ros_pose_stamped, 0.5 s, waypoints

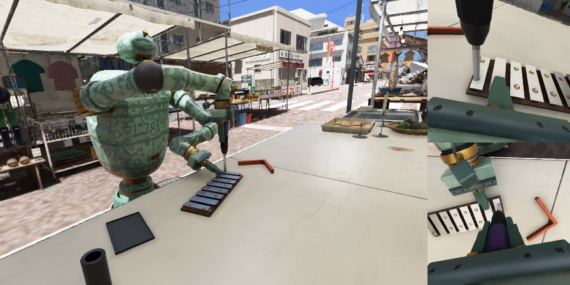R 521 9 163, 0 -1 -100, 1 100 -1, 29. L 510 -34 33, 88 0 -47, 0 -100 1, 0. Base. Camera 874 -787 374, -43 87 -25, 90 44 -5
right_pose: {position: {x: 0.5208, y: 0.0089, z: 0.1631}, orientation: {x: 0.004, y: 1.000, z: -0.003, w: 0.002}}
right_gripper: {position: 0.0286}
left_pose: {position: {x: 0.5103, y: -0.0344, z: 0.0327}, orientation: {x: 0.857, y: 0.003, z: 0.516, w: 0.002}}
left_gripper: {position: 0.0000}
base: {forward: 0.0000, left: 0.0000, turn_left: 0.000}

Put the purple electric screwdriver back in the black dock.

right_pose: {position: {x: 0.5223, y: 0.0088, z: 0.1618}, orientation: {x: 0.000, y: 1.000, z: 0.003, w: -0.002}}
right_gripper: {position: 0.0184}
left_pose: {position: {x: 0.5102, y: -0.0334, z: 0.0206}, orientation: {x: 0.866, y: 0.007, z: 0.500, w: -0.001}}
base: {forward: 0.0000, left: 0.0000, turn_left: 0.001}
